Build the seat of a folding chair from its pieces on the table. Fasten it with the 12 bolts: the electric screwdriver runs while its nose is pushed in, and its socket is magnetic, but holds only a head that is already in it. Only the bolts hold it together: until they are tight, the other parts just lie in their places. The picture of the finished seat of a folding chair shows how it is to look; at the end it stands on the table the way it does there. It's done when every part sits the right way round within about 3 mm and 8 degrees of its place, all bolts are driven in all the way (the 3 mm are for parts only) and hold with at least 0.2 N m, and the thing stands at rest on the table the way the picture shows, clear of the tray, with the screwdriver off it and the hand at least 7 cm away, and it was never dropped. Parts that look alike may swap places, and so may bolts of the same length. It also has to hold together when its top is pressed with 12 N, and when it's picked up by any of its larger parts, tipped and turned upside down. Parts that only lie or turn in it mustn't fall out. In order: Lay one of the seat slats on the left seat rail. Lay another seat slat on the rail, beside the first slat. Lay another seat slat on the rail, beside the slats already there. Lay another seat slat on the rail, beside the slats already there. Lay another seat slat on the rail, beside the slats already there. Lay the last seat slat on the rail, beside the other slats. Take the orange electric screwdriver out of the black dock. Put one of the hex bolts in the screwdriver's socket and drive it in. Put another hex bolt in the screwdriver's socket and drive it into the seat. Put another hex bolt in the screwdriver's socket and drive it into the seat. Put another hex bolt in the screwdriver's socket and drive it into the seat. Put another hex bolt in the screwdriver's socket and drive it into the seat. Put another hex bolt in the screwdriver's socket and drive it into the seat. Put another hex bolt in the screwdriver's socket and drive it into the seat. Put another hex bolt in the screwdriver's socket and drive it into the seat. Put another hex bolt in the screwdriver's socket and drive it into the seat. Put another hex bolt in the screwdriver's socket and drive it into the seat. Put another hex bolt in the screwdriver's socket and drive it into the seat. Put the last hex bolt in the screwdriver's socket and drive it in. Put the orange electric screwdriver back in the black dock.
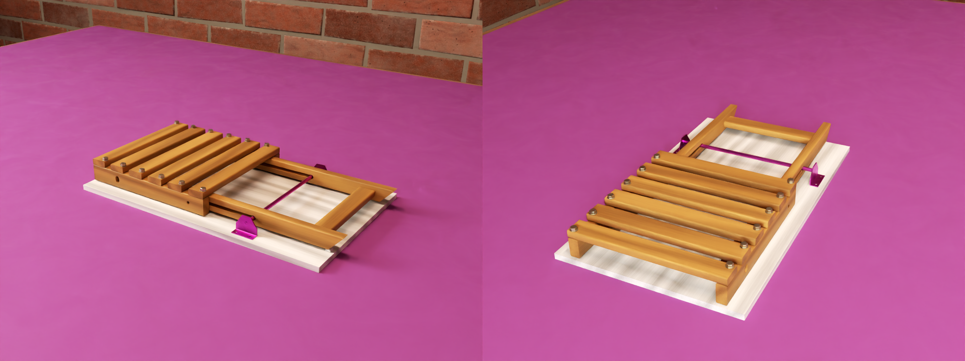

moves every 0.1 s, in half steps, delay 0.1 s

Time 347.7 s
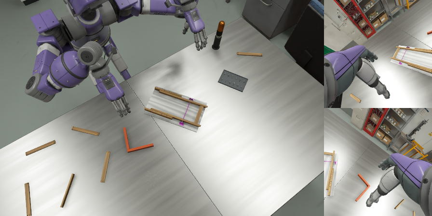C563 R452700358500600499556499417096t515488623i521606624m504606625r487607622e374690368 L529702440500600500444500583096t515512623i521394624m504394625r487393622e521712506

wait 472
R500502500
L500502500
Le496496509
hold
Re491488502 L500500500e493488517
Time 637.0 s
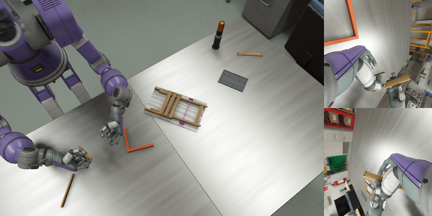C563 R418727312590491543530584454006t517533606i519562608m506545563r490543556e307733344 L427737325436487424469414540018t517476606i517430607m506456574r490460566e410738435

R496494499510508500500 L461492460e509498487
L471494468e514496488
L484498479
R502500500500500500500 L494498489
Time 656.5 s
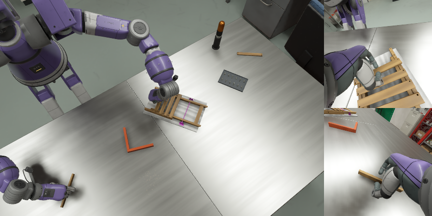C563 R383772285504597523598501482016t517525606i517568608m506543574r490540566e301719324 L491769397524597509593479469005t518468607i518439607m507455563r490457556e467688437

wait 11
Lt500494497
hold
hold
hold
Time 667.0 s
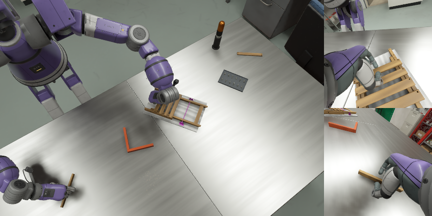C563 R383772285504597523598501482016t517525606i517568608m506543574r490540566e301719324 L491769396524595518592483464005t517467606i518439607m507455563r490457556e467690431

L500504502
L500504502
L500504500
hold
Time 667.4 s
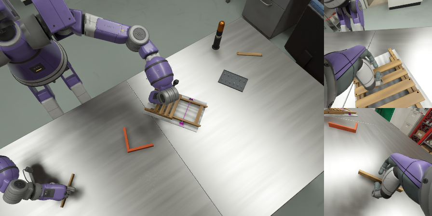C563 R383772285504597523598501482016t517525606i517568608m506543574r490540566e301719324 L491770396524595518592483464005t517467606i518439607m507455563r490457556e467690431

hold
hold
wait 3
Le495510503
hold
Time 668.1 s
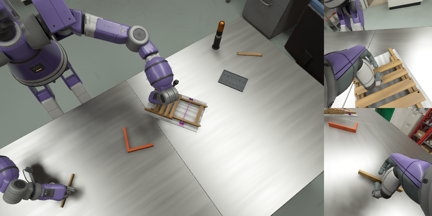C563 R383772285504597523598501482016t517525606i517568608m506543574r490540566e301719324 L491770396524595518592483464005t517467606i518439607m507455563r490457556e466691431

hold
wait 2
L500496500
L500492500502500500500
L500496500
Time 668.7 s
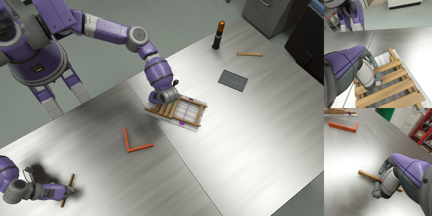C563 R383772285504597523598501482016t517525606i517568608m506543574r490540566e301719324 L491769396524595518592483464005t517467606i518439607m507455563r490457556e466691431

L500502500
L500506500
hold
L500502500
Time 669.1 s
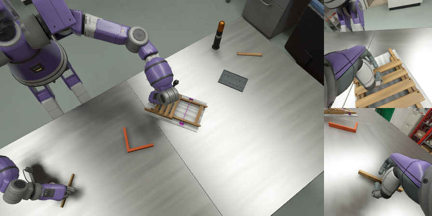C563 R383772285504597523598501482016t517525606i517568608m506543574r490540566e301719324 L491770396524595518592484464005t517467606i518439607m507455563r490457556e466691430

L500502500
hold
hold
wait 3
Lt500496498i500504499
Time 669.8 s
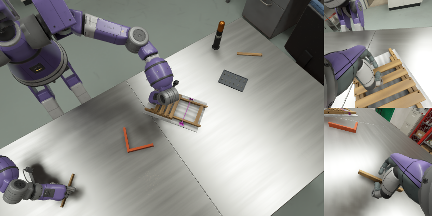C563 R383772285504597523598501482016t517525606i517568608m506543574r490540566e301719324 L491770396524595518592484464005t517467606i518439607m507455563r490457556e466691430

Lt500498499i500501499
Lt500501500i500499500
hold
Lt500503501i500498500
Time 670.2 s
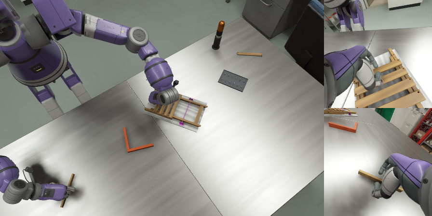C563 R383772285504597523598501482016t517525606i517568608m506543574r490540566e301719324 L491770396524595518592484464006t517468606i518438607m507455563r490457556e466691430

Lt500503500m500501503r500501503
Lm500501506r500502506
Li500499500r500503507
Lm500500506r500501505
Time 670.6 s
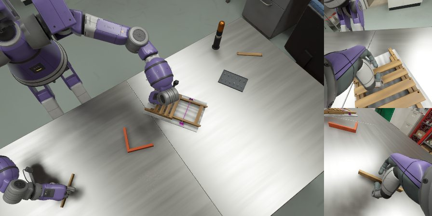C563 R383772285504597523598501482016t517525606i517568608m506543574r490540566e301719324 L491770396524595518592484464009t517470606i518436607m506456568r490460563e466691430

L502498498m500500506r500500504
L502496498
L500492500r500500502
L498490502
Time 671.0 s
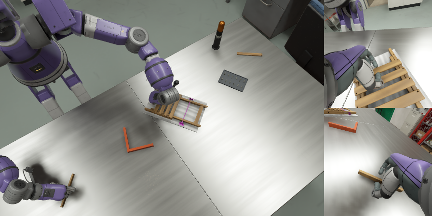C563 R383772285504597523598501482016t517525606i517568608m506543574r490540566e301719324 L491769396524595518592484464009t517470606i518436607m507456574r490459566e466691430

L500486502
L499482504t500503500i499497500
L503478515t500504500i499496500
L506480523t500504500
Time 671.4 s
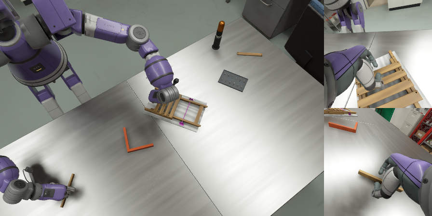C563 R383772285504597523598501482016t517525606i517568608m506543574r490540566e301719324 L491765397524595518592484463013t517473606i517433607m507456574r490459566e467689433

L505484519
L502490511
L499494504
hold
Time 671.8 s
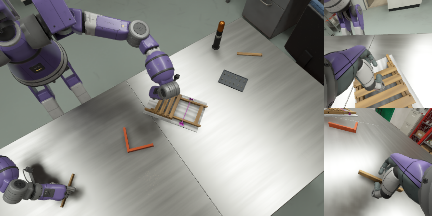C563 R383772285504597523598501482016t517525606i517568608m506543574r490540566e301719324 L492763400524595518592484464016t517475606i517432607m507456574r490459566e467687436

hold
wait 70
L498502491496500499500
L496504479488502500500
L489508461480504500500
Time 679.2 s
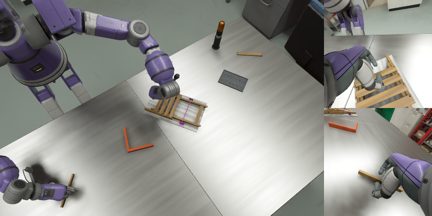C563 R383772285504597523598501482016t517525606i517568608m506543574r490540566e301719324 L491763399524596517592483464016t517475606i517432607m507456574r490459566e467688436

L484510446471506501500
L482514444469506502500
L483514448471506501500
L488518465482504501500
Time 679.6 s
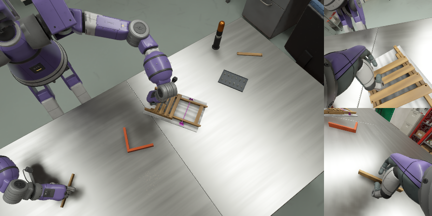C563 R383772285504597523598501482016t517525606i517568608m506543574r490540566e301719324 L488766388524597497591477464016t517475606i517432607m507456574r490459566e467689437

L495518483490502500500
L499514494
L502506498
L502502500
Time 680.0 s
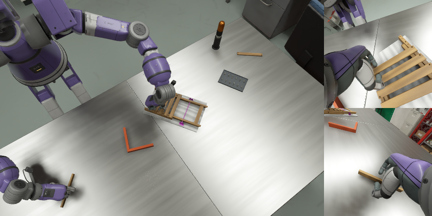C563 R383772285504597523598501482016t517525606i517568608m506543574r490540566e301719324 L487769384524597491590474465016t517475606i517432607m507456574r490459566e466690436

L502502500
L502500498
L505498497
L503498496
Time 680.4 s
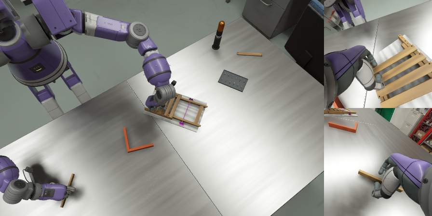C563 R383772285504597523598501482016t517525606i517568608m506543574r490540566e301719324 L488769384524597491590474465016t517475606i517432607m507456574r490459566e466690436

L500498498
L498490502502500500500
L499482508504500501500
L504478523510498500500
